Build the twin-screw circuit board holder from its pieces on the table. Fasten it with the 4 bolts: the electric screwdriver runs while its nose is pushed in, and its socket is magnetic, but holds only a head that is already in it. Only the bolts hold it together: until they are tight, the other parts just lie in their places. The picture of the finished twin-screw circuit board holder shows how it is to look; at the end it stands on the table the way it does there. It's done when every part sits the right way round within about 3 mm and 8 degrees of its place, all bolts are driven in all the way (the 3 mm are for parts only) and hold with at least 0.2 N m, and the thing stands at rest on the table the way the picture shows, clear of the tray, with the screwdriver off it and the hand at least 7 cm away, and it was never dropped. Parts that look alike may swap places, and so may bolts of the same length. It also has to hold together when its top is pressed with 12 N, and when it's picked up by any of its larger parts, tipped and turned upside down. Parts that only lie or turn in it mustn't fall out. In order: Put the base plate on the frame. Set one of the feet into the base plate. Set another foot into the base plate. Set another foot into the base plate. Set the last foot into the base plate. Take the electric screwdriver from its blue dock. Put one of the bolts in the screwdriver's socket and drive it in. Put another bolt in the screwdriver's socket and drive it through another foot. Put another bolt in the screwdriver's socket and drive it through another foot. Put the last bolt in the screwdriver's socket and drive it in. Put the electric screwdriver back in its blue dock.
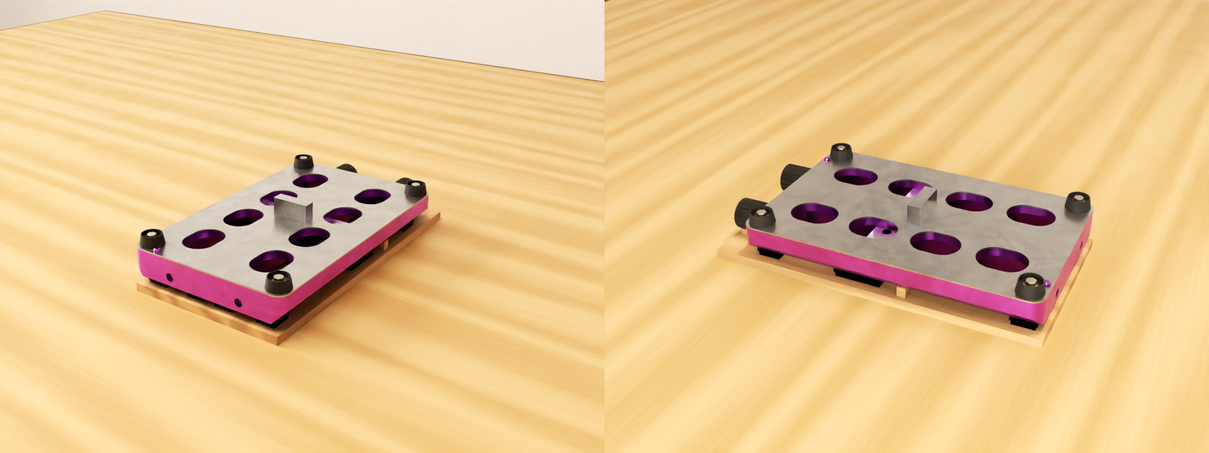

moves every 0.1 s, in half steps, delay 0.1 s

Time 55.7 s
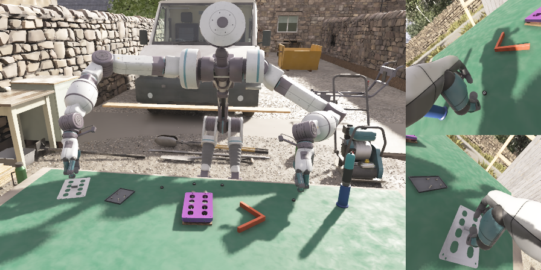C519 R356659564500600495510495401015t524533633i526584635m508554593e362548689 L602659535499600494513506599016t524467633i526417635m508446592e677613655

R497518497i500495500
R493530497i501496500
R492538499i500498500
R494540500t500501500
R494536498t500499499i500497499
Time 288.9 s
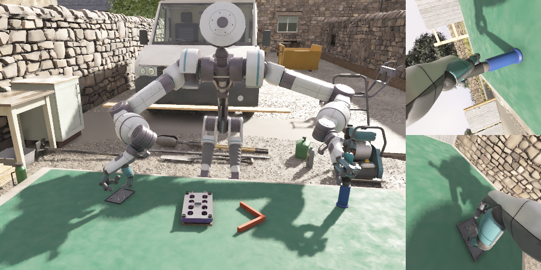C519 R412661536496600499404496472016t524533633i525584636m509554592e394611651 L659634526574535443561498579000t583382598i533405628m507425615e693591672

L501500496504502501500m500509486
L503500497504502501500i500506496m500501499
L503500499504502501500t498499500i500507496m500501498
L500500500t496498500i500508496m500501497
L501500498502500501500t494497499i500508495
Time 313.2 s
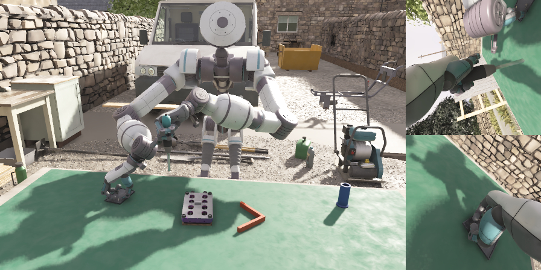C519 R412671535497600500401497487000t524543633i527573635m508554593e400615647 L469597509507538408600500508000t583381598i531457596m508460577e593607595

R500504500
R500504500
R500504500
R500504500
R500504500
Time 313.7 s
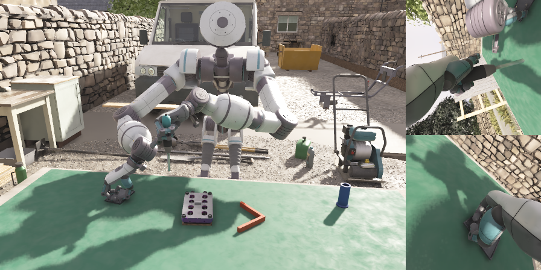C519 R412673535497600500401497487000t524543633i527573635m508554593e400615647 L469597509507538408600500508000t583381598i531457596m508460577e593607595

R500504500
R500500500
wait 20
Rt500504500i500496500
Rt500505500i501495500
Rt500505500
Rt500504500i501495500
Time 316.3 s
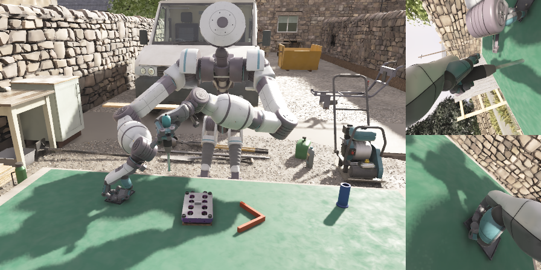C519 R412673535497600500401497487000t524548633i527569635m508554593e400615647 L469597509507538408600500508000t583381598i531457596m508460577e594607595

Rt500501500i500499500
Rt500501499i500498499m500500499
R502502501t500503498i500497498m500499496
hold
Rm500500496
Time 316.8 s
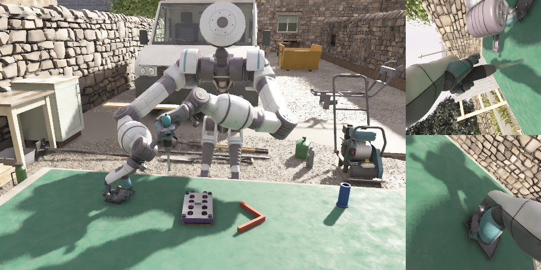C519 R412673535497600500401497487000t524550633i528566635m508554591e400615647 L469597509507538408600500508000t583381598i531457596m508460577e593607595

R499500502m500500496
Rm500500496
Rm500500496
Rm500500497
Rt501502499m500501497e536558513
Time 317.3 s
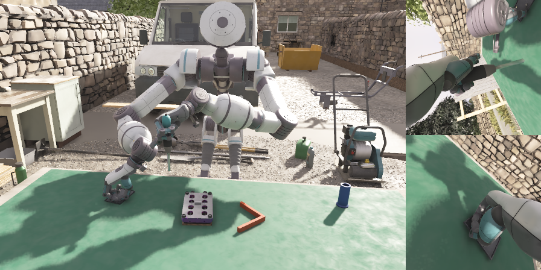C519 R412673535497600500401497487000t524550633i528566635m508554584e400616647 L469597509507538408600500508000t583381598i531457596m508460577e593607595

hold
R501506503
hold
hold
hold
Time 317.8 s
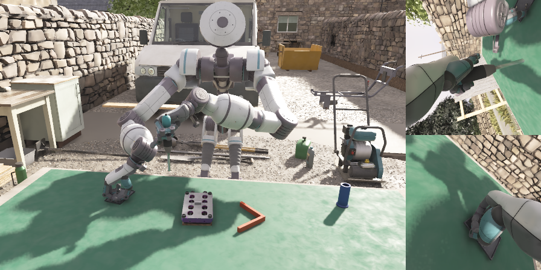C519 R412673535497600500401497487000t524550633i528566635m508555582e405623648 L469597509507538408600500508000t583381598i531457596m508460577e594607595

hold
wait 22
R503492499 L500498500
R507482498 L501498498
R513474499499496502500 L502496494
R516470497500490506500 L503496493503500499500
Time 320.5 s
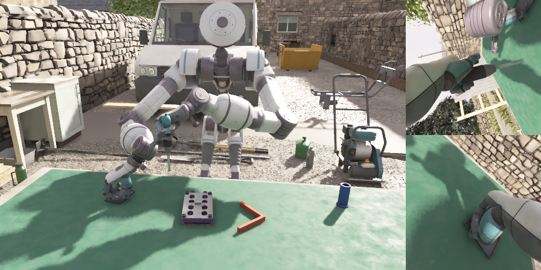C519 R412671534497600500401497487000t524550633i528566635m508555582e405622648 L469597509507538408600500508000t583381598i531457596m508460577e593606595

R516470497502482511500 L504494489
R514472497501476513500 L505494487
R514476497501472515500 L507494481504500500500i500501492
R516478497502468518500 L506494479
R518478498502466518500e478480509 L506492479m499496493
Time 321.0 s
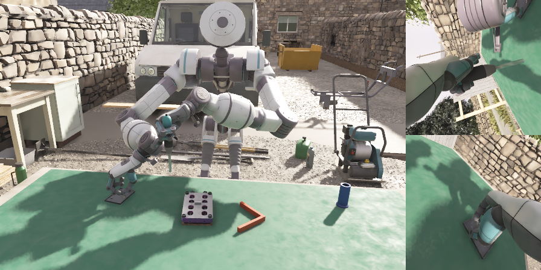C519 R416664534486599499406487469000t524550633i528566635m508555582e402620648 L471596505508540408600499508000t583381598i531457596m508460577e593605594

R518482498502466518500 L506492479
R518482498500466517500 L508490479503498499500
R520486499500464517500 L508492479
R517486500500464517500i500498500 L505494481504500500500
R517486500498464516500 L506494479
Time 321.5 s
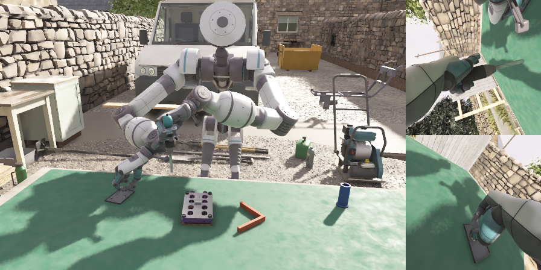C519 R420660533471596494423473443000t524550633i528566635m508555582e397616651 L472595499508540409600498508000t583381598i531457595m508460577e593601593

R517486500499464515500e469480520 L508492479
R517486500499464515500 L508492479503500499500
R515488501499464515500 L508492479
R516490502499464515500 L505492481
R512490502497464514500 L508494479504498500500
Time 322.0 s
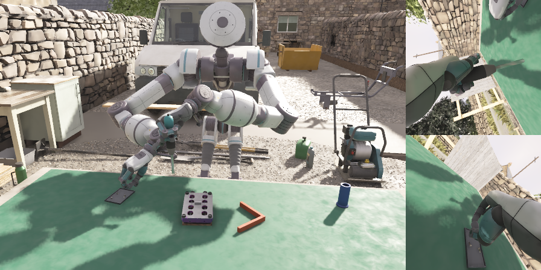C519 R423657532462591484446464424000t524550633i528566635m509555582e390612656 L474594494509541409600497508000t583381598i531457595m508460577e592599592

R515492501497464514500e468478529 L506494479
R513492500497464514500 L506492479
R515492501498462512500 L505492481503500499500
R515490501496462511500 L508490479
R515490501496462511500 L506490479503500499500
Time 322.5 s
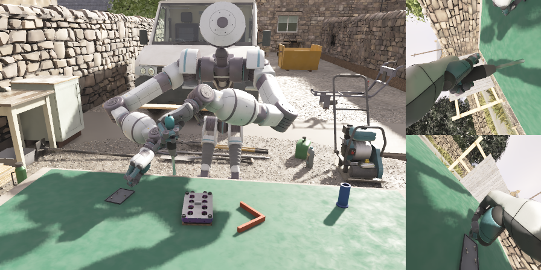C519 R427654532458585468480457412000t524550633i528566635m509555582e384607662 L475592488510543410600496509000t583381598i531458595m508460577e591596591

R515490501496462511500 L506494479504500500500
R511488500496462511500e472470530 L506490479
R511490500496462509500 L506490479
R513490500495462509500 L505490481503500499500
R515494501495462509500 L503494486
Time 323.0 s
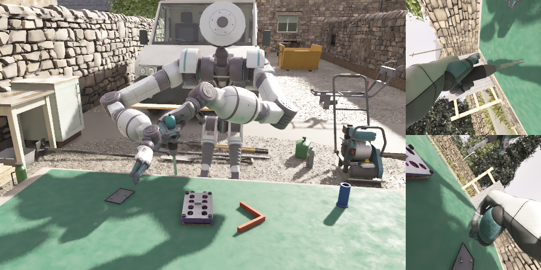C519 R431651531462579453514454412000t524550633i528566635m509555582e377601669 L477590483510544411599496509000t583381598i531458595m508460577e590592590

R513494499495462509500 L501492498
R513492499495462509500 L496494509
R513490500495460509500e480474518 L496498518
R515490501493460508500 L494502521501500503500
R513490500493462508500t500503499 L495504524499500502500
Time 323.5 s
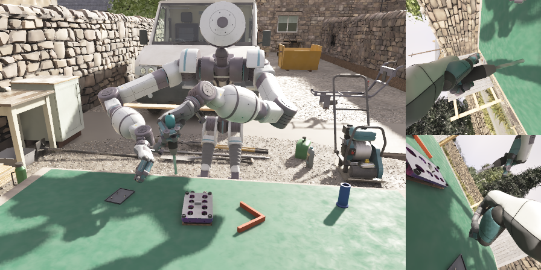C519 R435649531473574438545453424000t524550633i528565635m509555582e373596675 L477590484510544411599495509000t583381598i531458595m508460577e589591589

R513492499491462507500 L493500523e507506503
R512492496491462507500 L493502523
R514494497492462505500 L493502523500500500500
R516492497492462505500 L493504523499500502500
R516492497489462507500 L493504523
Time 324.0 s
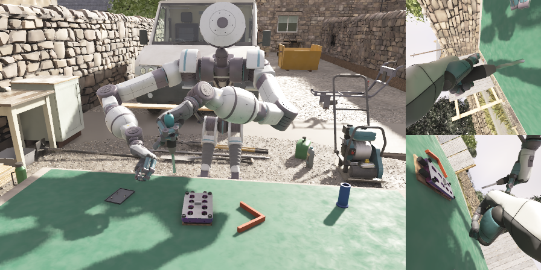C519 R440647530490567427570452446000t524550633i528566635m509555582e370593678 L475591489510543410600496509000t583381598i531458595m508460577e591594590

R517492496489462507500 L494502521
R518494496487462506500 L494502521500500500500
R521494495487462506500 L494506521
R521498495485464507500 L495506524499500502500
R520494493483464506500i501497499 L495506524
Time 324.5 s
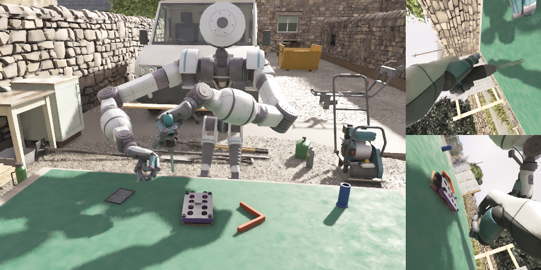C519 R446645529511559420586454477000t524550633i528565635m509555582e371596677 L473592495509542410600497509000t583381598i531458595m508460577e592597591

R521496495483466506500 L497506525
R525494497481466506500e524534481 L493504525500502500500
R525496497478468507500t501503498i500498499 L493504523
R529500496476470508500 L493504523499500502500
R532498495473474509500 L493506523
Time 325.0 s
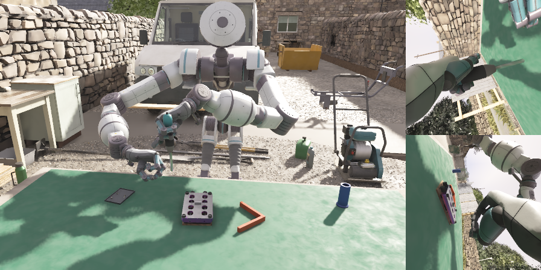C519 R452644528531546417590458511000t524550633i528565635m508555582e376603673 L472594500508541409600498508000t583381598i531458595m508460577e593600592

R534498496473474509500 L494506521
R536496494471478510500 L494504521
R538498495468482511500 L496506522500502500500
R542500497468486511500 L496504522499502502500
R537500497470490512500 L497504520
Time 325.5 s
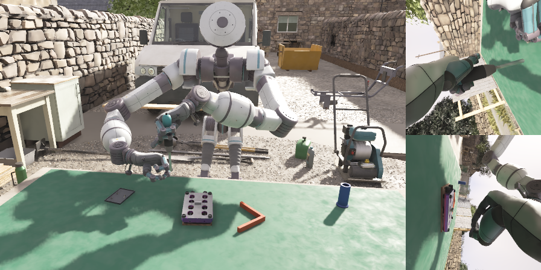C519 R462642527544528415589473537000t524550633i528565635m509555582e383610667 L471596506508540409600499508000t583381598i531458595m508460577e593604594

R536500496474496512500 L496504518
R533498497479498509500 L495504513500500500500
R526500499486500508500 L496502509
R518498498 L498502506
R509498499497500501500
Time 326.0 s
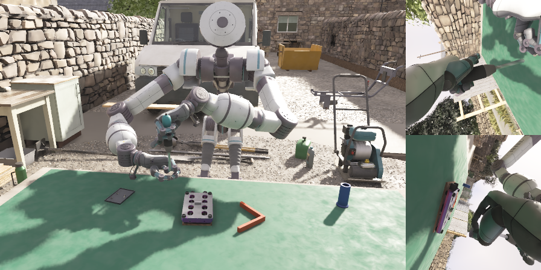C519 R470642526545516412589488544000t524550633i528565635m508555582e387615665 L470597509507539408600499508000t583381598i531458595m508460577e593606595

hold
hold
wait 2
R502498501
hold
hold
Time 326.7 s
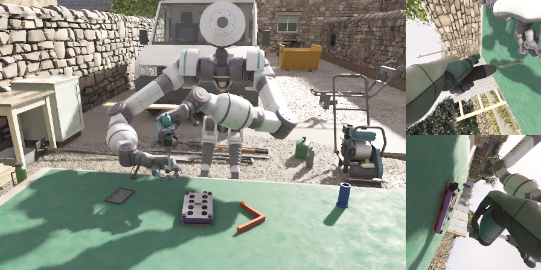C519 R471642526546516412589488544000t524550633i528565635m509555582e387615665 L470597509507539408600499508000t583381598i531458595m508460577e593606595

hold
hold
hold
hold
R500500500
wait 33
Rt501504498
hold
hold
hold
hold
hold
hold
hold
hold
hold
hold
hold
hold
hold
hold
L503500503501500503500
L505504504
L509512505503500503500
L511514504
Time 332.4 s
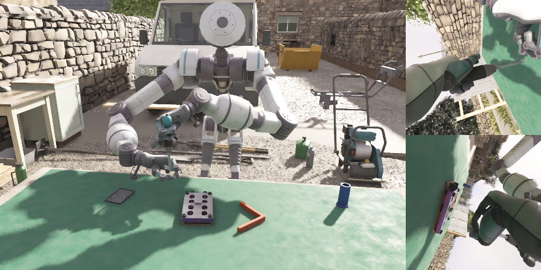C519 R471642526546516412589488544000t524550633i528565635m508555582e387615665 L470598509507539408600501508000t583381598i531458595m508460577e594607595

L511518504503500503500
L507516503
L505514504501500503500
Ri500499499 L501508503
L501506503
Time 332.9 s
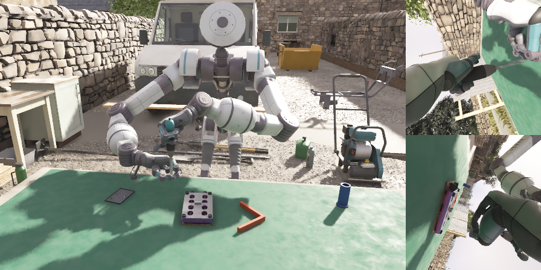C519 R471642526546516412589488544000t524550633i528565635m509555582e387615665 L472602510506540409600503508000t583381598i531458595m508460577e596610597

L500506500
L502506501
L500506500
L499504502
L500506500
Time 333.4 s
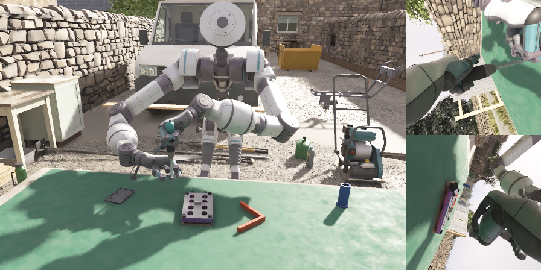C519 R471642526546516412589488544000t524550633i528566635m509555582e387615665 L472604510506540408600503508000t583381598i531458595m508460577e597612598

L500508500
L501508498
L500510500
R500496500 L502510501i500500492e504500500
L502512501
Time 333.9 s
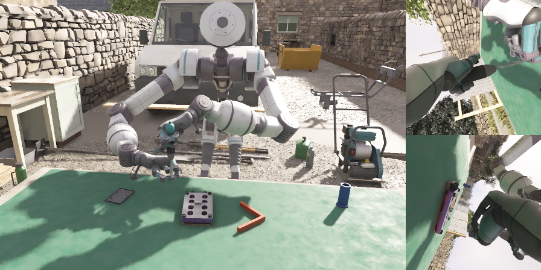C519 R471642526546516412589488544000t525550633i528566636m509555582e387616665 L472605510506540409600503508000t583381598i531458595m508460577e597612598

L503510499
L500512500
Rt499503498 L500512500
R499494502497500501500i501497498
R499496502496500500500 L500510500i501500492
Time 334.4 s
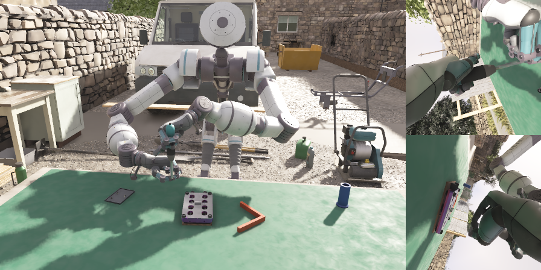C519 R471642526546515412589488544000t527551633i528566636m509555582e387616665 L472607510506541409600503508000t583381598i530458595m508460576e597612598

R500498500492500499500t498502499i500497498
R500498500488500498500i500497498 Li501500492
R500498500486500497500
R500498500484500496500
R501496498486500497500 Li500500492
